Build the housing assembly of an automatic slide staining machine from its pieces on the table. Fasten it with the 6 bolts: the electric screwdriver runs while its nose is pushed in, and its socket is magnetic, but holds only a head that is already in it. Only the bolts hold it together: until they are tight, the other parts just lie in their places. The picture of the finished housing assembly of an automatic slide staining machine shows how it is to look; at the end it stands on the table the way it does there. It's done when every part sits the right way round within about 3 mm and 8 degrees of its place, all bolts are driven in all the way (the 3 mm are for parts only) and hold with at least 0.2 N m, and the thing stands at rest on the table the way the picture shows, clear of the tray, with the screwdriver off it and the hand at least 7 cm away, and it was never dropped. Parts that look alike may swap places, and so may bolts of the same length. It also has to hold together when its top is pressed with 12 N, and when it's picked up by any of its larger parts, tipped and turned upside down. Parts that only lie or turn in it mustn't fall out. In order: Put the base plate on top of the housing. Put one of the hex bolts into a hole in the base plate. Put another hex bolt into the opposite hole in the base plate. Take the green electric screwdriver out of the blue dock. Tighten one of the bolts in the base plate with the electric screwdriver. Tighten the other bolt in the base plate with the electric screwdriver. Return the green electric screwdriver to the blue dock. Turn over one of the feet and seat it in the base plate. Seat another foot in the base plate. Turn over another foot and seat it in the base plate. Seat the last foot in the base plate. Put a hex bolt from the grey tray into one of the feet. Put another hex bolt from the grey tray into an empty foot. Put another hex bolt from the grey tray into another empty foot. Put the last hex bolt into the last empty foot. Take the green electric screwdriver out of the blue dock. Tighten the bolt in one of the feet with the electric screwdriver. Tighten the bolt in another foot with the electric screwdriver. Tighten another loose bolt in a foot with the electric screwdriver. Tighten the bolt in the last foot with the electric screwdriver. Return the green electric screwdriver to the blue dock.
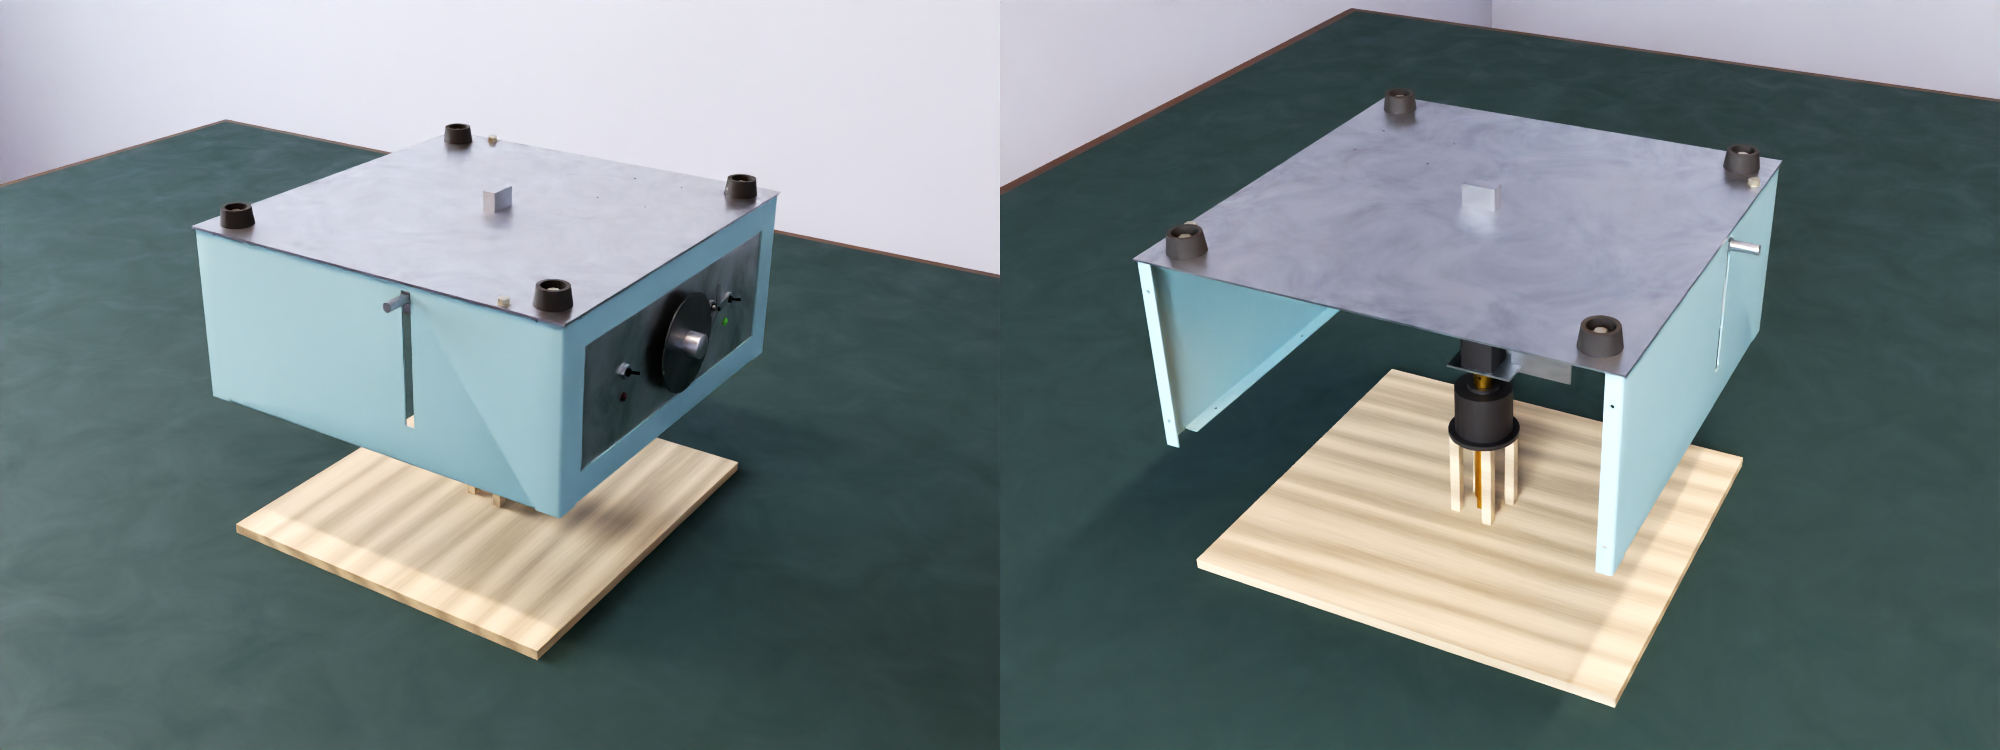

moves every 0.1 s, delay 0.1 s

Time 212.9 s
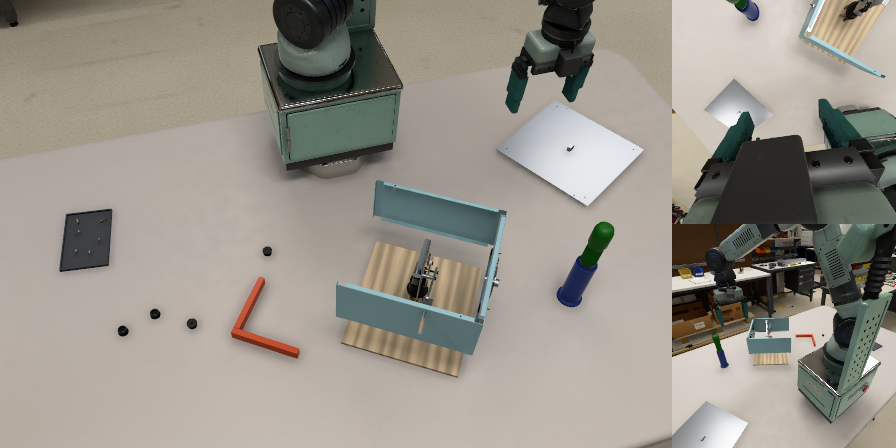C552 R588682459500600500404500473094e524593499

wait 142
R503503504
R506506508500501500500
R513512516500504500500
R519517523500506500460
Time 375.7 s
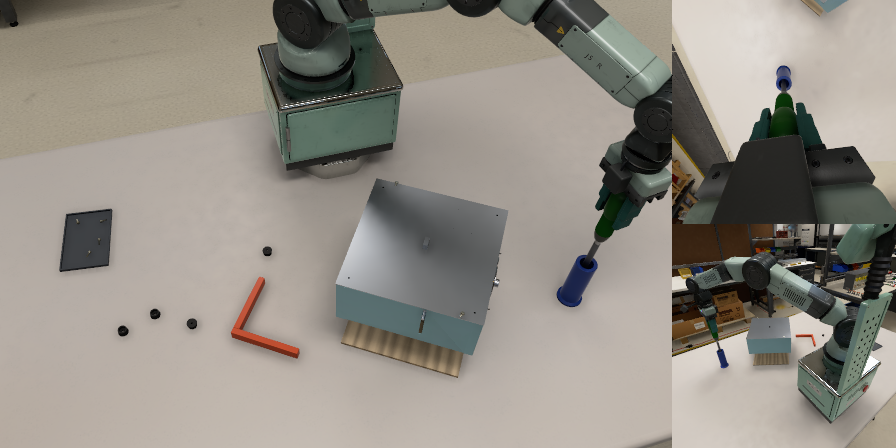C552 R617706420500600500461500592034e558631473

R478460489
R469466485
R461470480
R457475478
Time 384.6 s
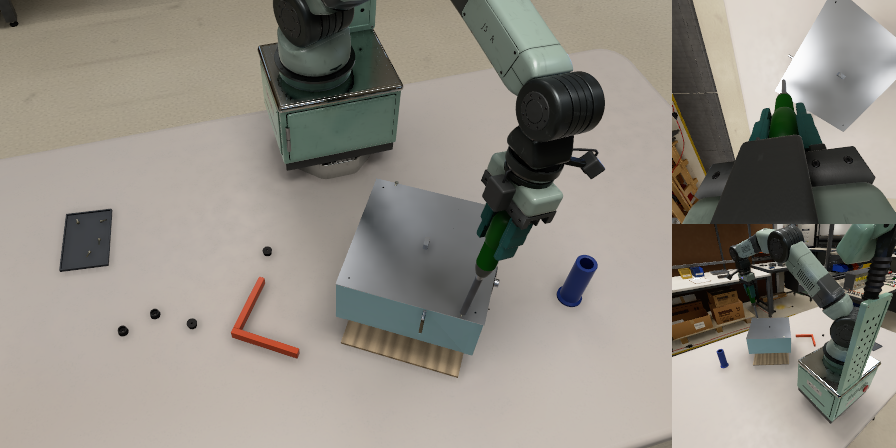C552 R558682385486598489460505592034e533614465

R498501500
R498500500
R499500499
R498500499
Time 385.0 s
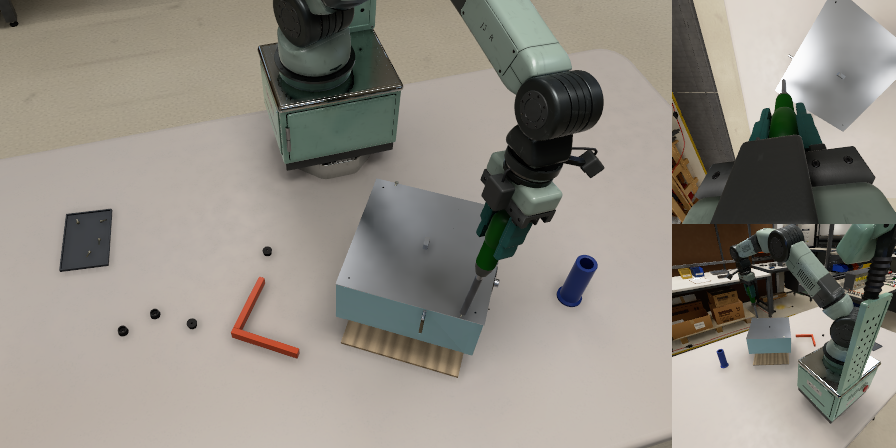C552 R558682385486598489460505592034e532614466

R497500500499500500500
R492500502497500496500
R486501503497499492500
R480501501499499488500
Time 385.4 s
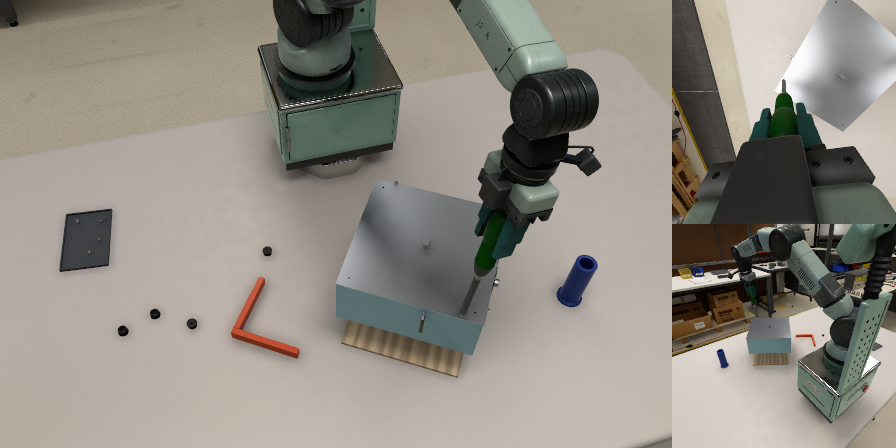C552 R557681385489599488460507592034e531612467

R478500497501499486500
R481501491506499487500
R487501484511499491500
R494500480514499496500
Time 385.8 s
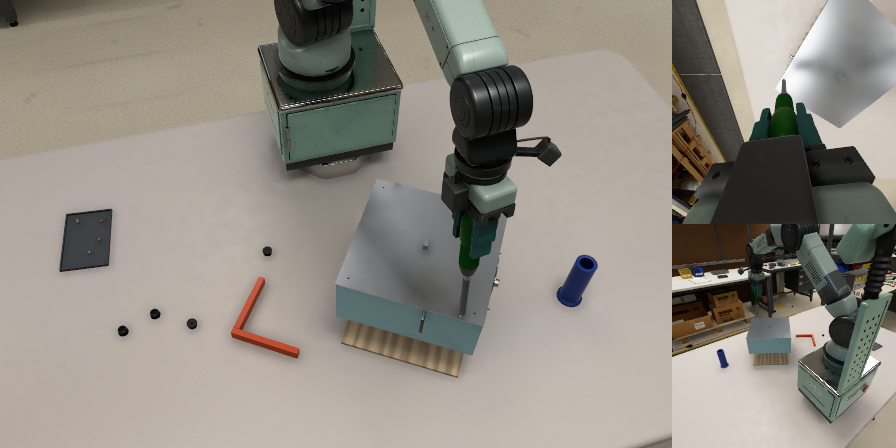C552 R549681384508599490461512591034e520607467

R502500480513499501500
R509500483511500506500
R514500488508500509500
R517500497503499511500
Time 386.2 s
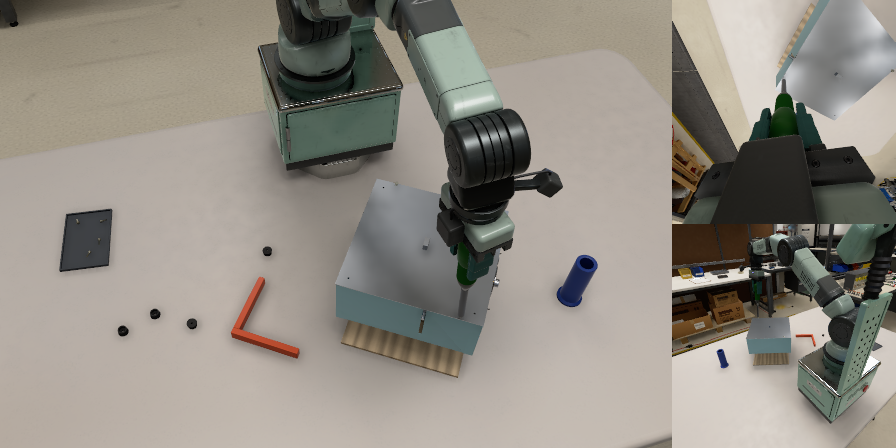C552 R549681377508599509460495592034e521624450

R519500503497499512500
R516499510493499510500
R509499514491500505500
R499499514490500499500
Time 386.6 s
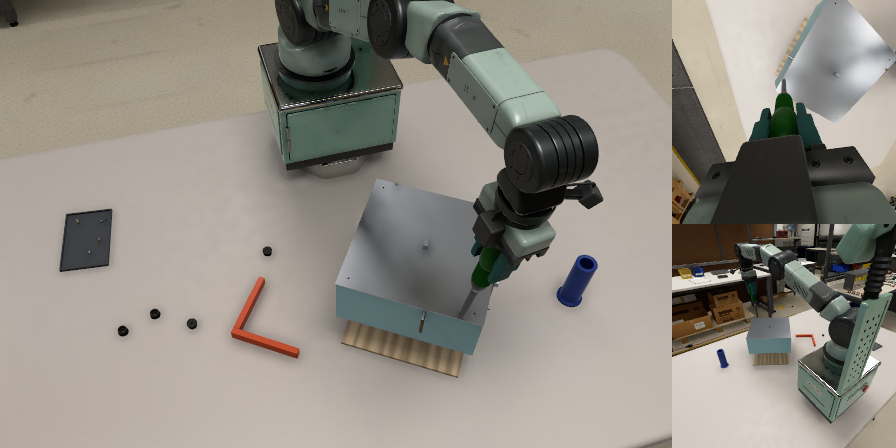C552 R555681377491599507461490591034e530632448

R493498512492500495500
R490499505497500493500
R491499498502500493500
R494499495504500496500
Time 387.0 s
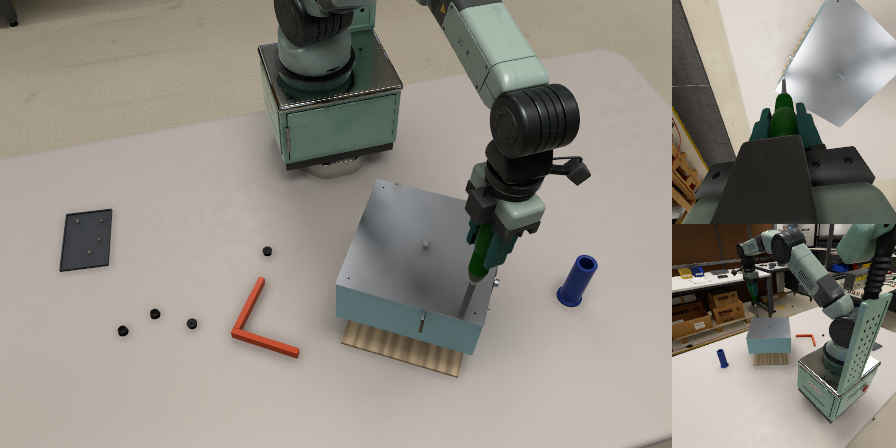C552 R553681382496600496461502592034e527616460

R498500496503500498500
R500500499
hold
hold
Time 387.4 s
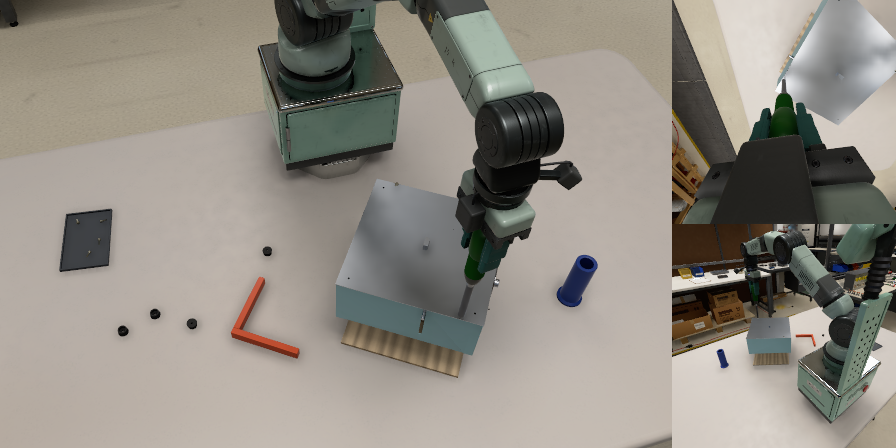C552 R552681380500600500461500592034e525618457

hold
hold
hold
hold
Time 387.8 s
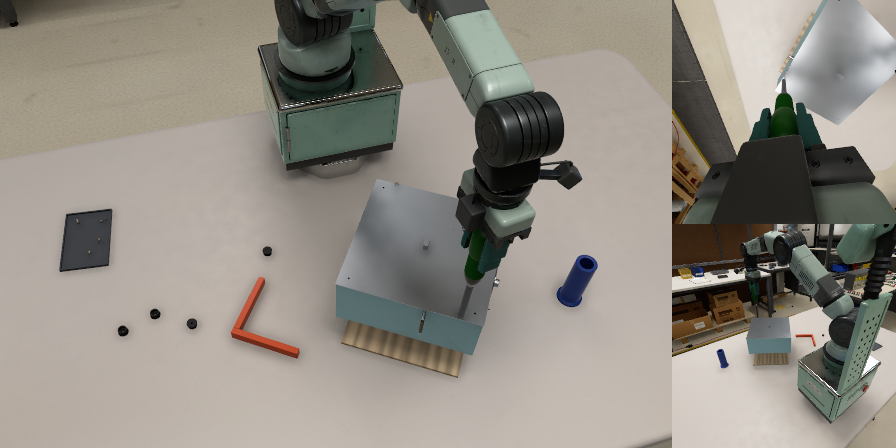C552 R552681380500600500461500592034e525618457

hold
hold
R500501500
R500502500500500500500
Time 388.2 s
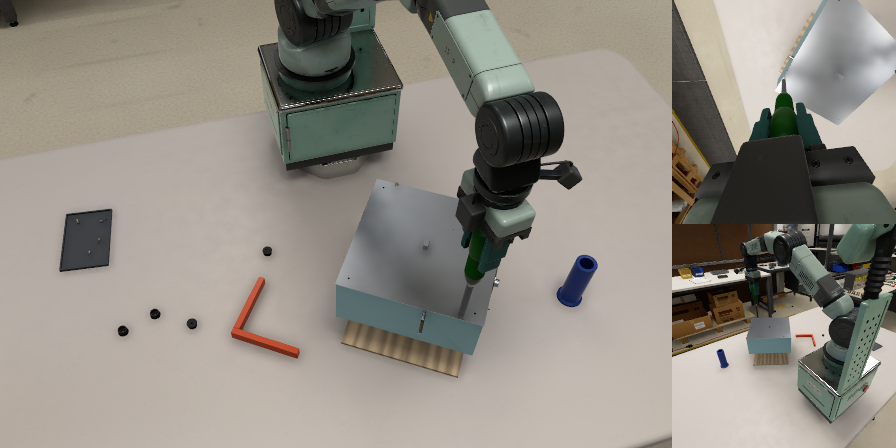C552 R552681380500600500461500592034e525618457

R500503500
R500504500
R500504500
R500504500
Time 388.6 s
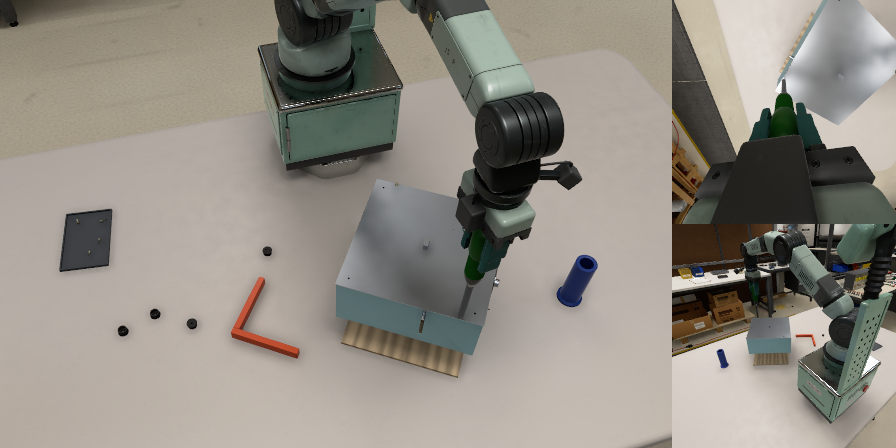C552 R552682380500600500461500592034e525618457

hold
R499504500
hold
hold
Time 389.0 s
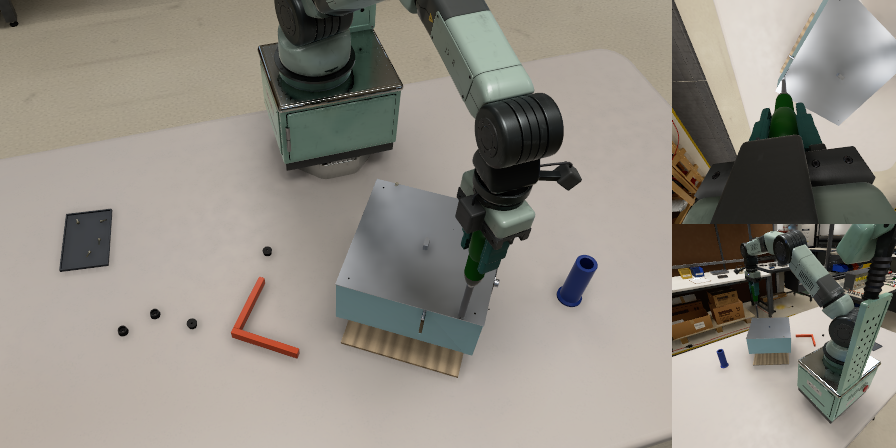C552 R552682380500600500461500592034e525617457

R500504501
hold
R500502500
R500500500
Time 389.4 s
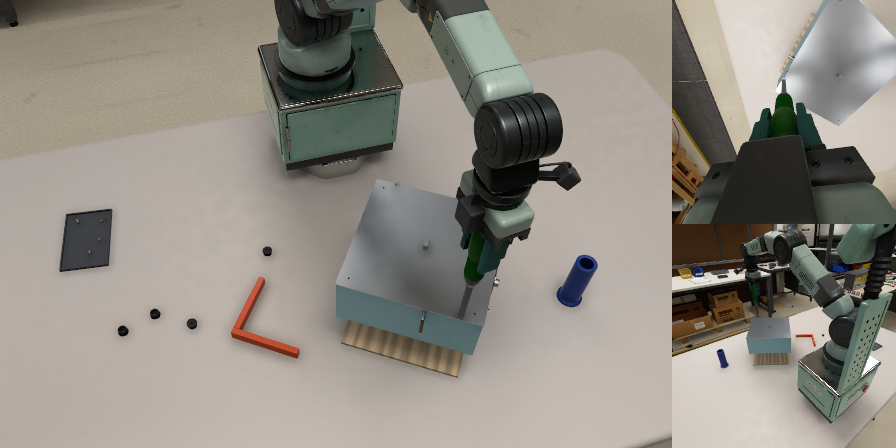C552 R552682380500600499461501592034e525617458

R500500500
R500500500
R500500500
hold
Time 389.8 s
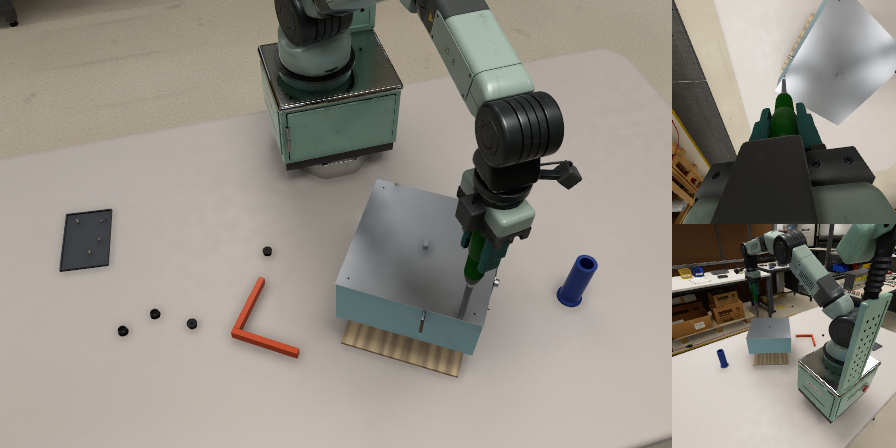C552 R552681380499600500461500592034e525617457

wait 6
R500501500
R500502500
hold
R500502501
R498501505496500498500
R495502510493500496500
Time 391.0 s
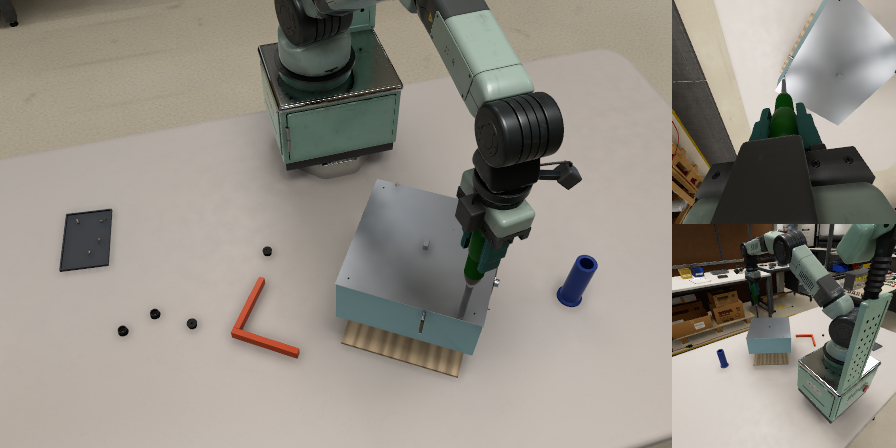C552 R552681380500600500461500592034e525617457

R490502510493500493500
R487502506496500490500
R487502497502500490500
R493502488508499494500
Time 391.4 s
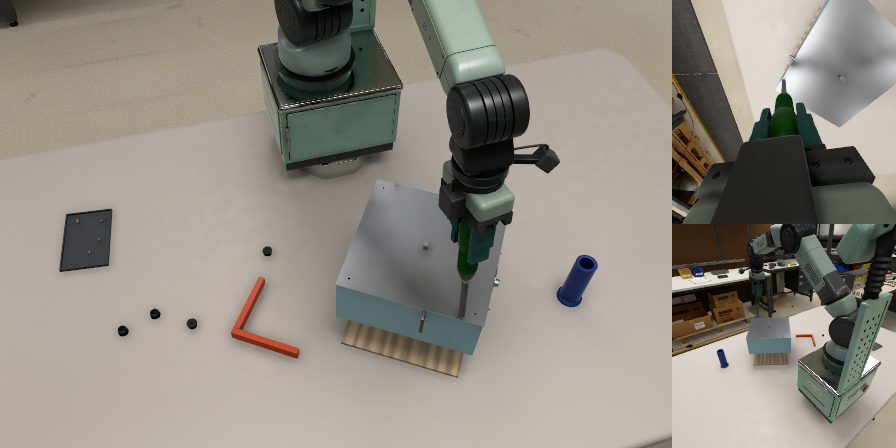C552 R548682383509599491461512592034e520607466

R498502483512499498500
R502502484512499501500
R507501486511499505500
R512501488509499508500
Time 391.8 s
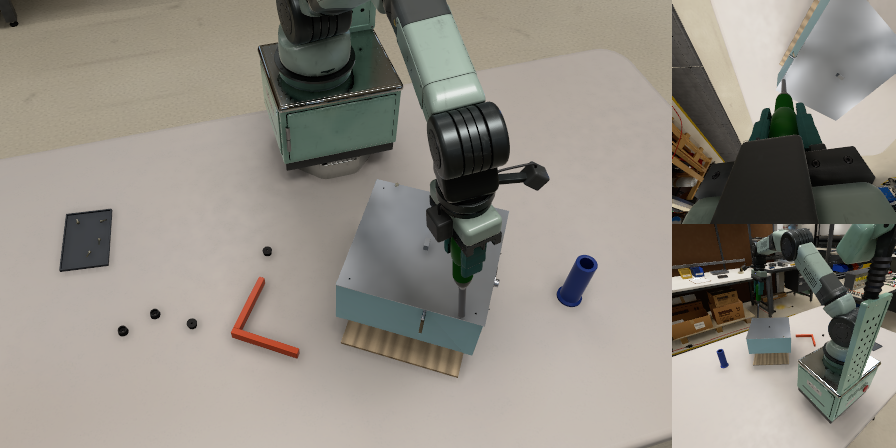C552 R546682378514599505461501592034e518618454

R514501493506499511500
R515501499502499512500
R516500504499499513500
R515500506497500512500
